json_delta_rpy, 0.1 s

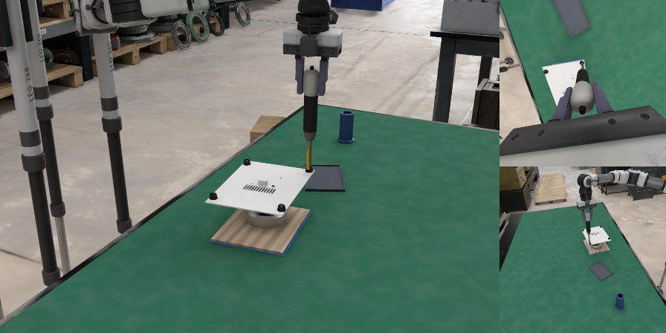R 849 -65 289, 0 0 -100, 98 18 0, 34. Base. Camera 1332 -1239 670, -43 81 -40, 88 47 -1

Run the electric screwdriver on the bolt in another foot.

{"arm": {"position": {"x": 0.1, "y": -0.8, "z": -0.2}, "grip": 0.22}}
